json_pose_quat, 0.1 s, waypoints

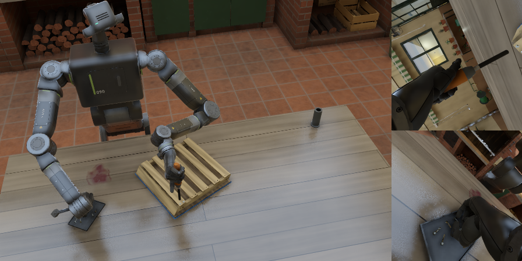R 426 -187 0, -10 -1 -99, -99 -12 11, 2, tips 17 35 106, 18 60 108, 6 44 74, -10 40 66, -21 39 59. L 547 269 226, 58 76 -29, -78 62 5, 0, tips 65 -96 78, 21 -31 76, 6 -28 63, -11 -28 59, -28 -41 71. Base. Camera 1534 163 1415, -72 10 -68, 18 98 -4
{"right": {"position": [0.426, -0.187, 0.000], "rotation": [0.040, 0.748, -0.661, -0.034], "gripper": 0.002, "thumb": [0.017, 0.035, 0.106], "index": [0.018, 0.060, 0.108], "middle": [0.006, 0.044, 0.074], "ring": [-0.010, 0.040, 0.066], "little": [-0.021, 0.039, 0.059]}, "left": {"position": [0.547, 0.269, 0.226], "rotation": [0.525, -0.336, 0.731, 0.278], "gripper": 0.000, "thumb": [0.065, -0.096, 0.078], "index": [0.021, -0.031, 0.076], "middle": [0.006, -0.028, 0.063], "ring": [-0.011, -0.028, 0.059], "little": [-0.028, -0.041, 0.071]}, "base": [0.000, 0.000, 0.000]}

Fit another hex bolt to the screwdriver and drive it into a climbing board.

{"right": {"position": [0.426, -0.187, -0.001], "gripper": 0.003, "thumb": [0.017, 0.034, 0.107], "index": [0.019, 0.059, 0.108], "ring": [-0.010, 0.041, 0.066]}, "left": {"position": [0.547, 0.269, 0.227], "rotation": [0.522, -0.338, 0.733, 0.277], "thumb": [0.064, -0.095, 0.080], "index": [0.022, -0.031, 0.071], "middle": [0.006, -0.031, 0.059], "ring": [-0.011, -0.029, 0.054], "little": [-0.028, -0.042, 0.070]}}
